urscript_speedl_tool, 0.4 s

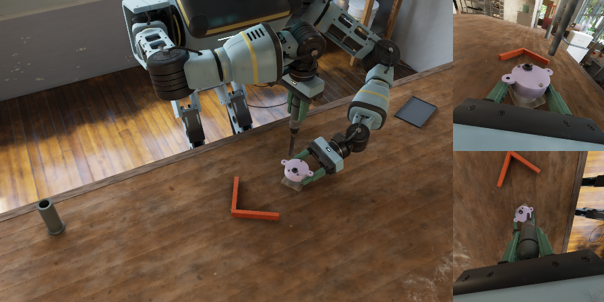R 189 709 832, 3 100 1, -59 1 81, 31. L 221 930 821, -87 26 -43, -44 1 90, 68. Base. Camera 1727, 1 72 70, 100 -1 0

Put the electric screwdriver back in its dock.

speedl(in_tool([0.197, 0.085, -0.020, 0.05, 0.04, 0.00]), a=5) # right
rq_move(254) # right
speedl(in_tool([-0.001, 0.000, -0.005, 0.00, 0.01, 0.00]), a=5) # left
rq_move(61) # left
set_base([0.000, 0.000, 0.000])
